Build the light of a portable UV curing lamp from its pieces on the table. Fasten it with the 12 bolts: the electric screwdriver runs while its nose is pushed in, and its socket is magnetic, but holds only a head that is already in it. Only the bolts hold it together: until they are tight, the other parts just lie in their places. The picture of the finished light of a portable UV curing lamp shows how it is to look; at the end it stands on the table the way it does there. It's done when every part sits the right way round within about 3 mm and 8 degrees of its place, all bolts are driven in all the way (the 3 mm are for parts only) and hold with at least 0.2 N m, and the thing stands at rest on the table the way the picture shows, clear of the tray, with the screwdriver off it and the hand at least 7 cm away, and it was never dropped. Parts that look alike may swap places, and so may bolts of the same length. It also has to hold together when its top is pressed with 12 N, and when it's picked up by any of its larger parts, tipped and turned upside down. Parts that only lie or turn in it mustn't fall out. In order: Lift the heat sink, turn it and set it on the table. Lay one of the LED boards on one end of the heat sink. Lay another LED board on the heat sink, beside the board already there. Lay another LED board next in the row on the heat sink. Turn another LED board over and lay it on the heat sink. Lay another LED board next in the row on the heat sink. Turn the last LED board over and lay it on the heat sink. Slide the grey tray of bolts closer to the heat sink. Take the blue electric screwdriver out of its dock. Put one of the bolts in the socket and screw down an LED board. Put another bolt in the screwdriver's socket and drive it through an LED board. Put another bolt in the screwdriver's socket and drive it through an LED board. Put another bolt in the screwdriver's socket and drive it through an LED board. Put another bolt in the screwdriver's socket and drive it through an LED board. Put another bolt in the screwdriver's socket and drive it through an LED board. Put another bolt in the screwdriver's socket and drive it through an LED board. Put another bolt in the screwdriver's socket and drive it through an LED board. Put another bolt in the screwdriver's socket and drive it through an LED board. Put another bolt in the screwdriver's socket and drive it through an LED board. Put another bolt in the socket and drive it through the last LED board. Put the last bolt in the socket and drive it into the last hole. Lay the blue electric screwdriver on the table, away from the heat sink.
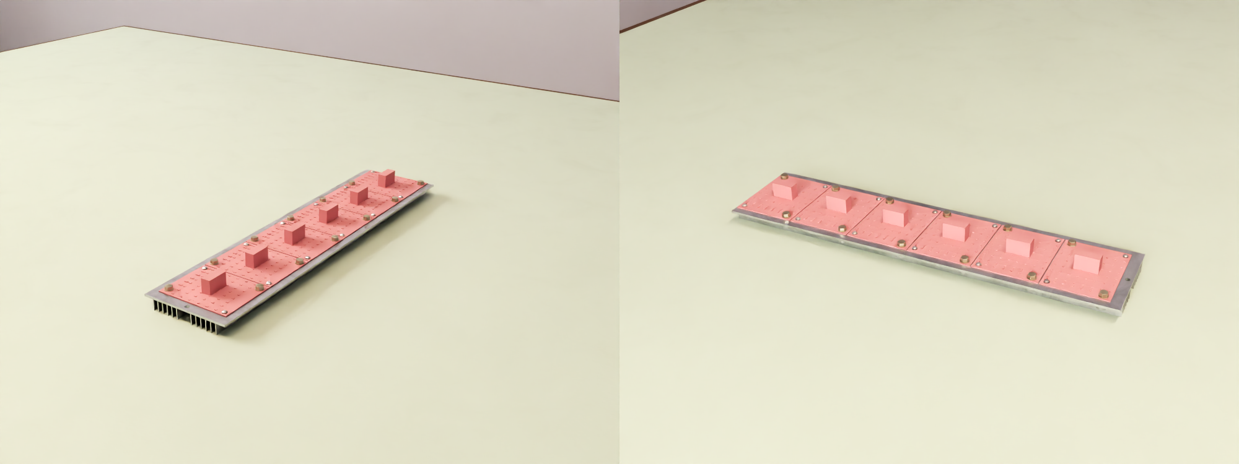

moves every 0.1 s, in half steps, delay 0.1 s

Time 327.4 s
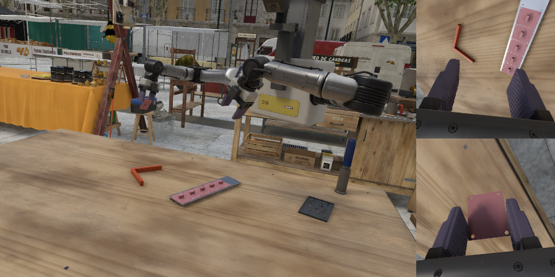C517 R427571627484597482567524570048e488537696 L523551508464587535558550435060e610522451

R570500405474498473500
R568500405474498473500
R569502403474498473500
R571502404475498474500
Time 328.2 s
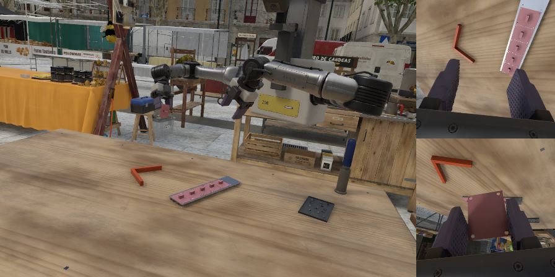C517 R456571587519585451573522565048e478530686 L523551508465587535557550435060e610522451

R569494403476496472500
R570496401476498472500e462474439
R569500403478498473500
R568494405478496473500
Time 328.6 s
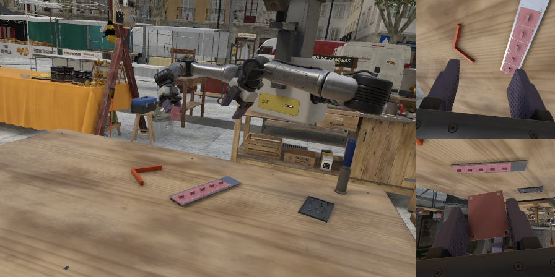C517 R471570568535571439575518564048e471525675 L523552508465587535557550435060e610522450

R568494405479496471500
R567494402477496470500
R567494402476496472500
R569496403478496473500
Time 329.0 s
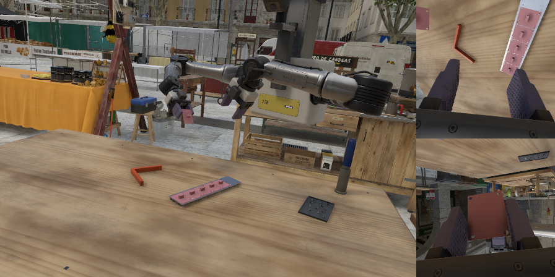C517 R485568548549553431576513564048e463524659 L523551508464587535557550435060e610522450

R570496405479496471500
R570496405479496471500
R567494406479496471500
R562494411481496472500
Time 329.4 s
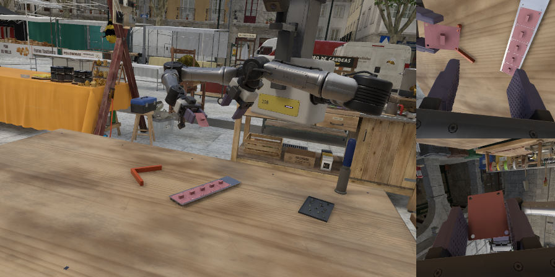C517 R499566529560531427575508565048e458534641 L523551508465587535558550435060e610522450

R558494420483496476500
R543496439487498482500
R528498460491500486500
R512500481
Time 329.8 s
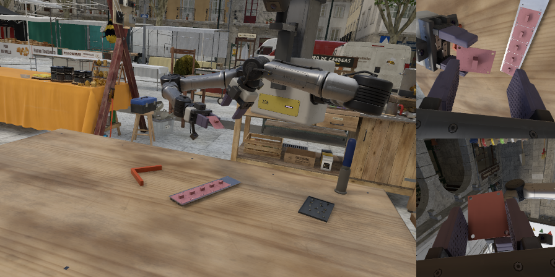C517 R511565513567512426574503567048e458548625 L523551508465587535558550435060e610522450

R503500495499500497500
hold
hold
R500502500
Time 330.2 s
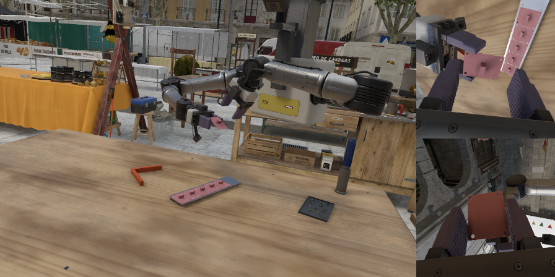C517 R512565511567509426574502567048e459551622 L523551508464587535557550435060e610522451

hold
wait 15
L500500500500500500466
L496504500
L489510499
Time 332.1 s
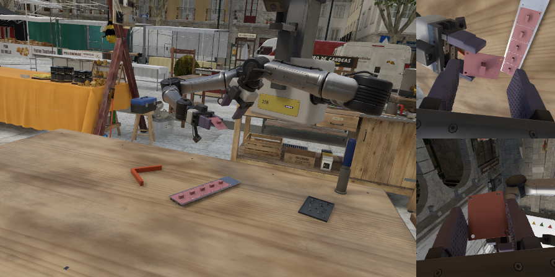C517 R512565511567509426574502567048e459551622 L523551508464587535557550435060e610522450

L477520497500502500500
L469528495
L468532497
L472532501
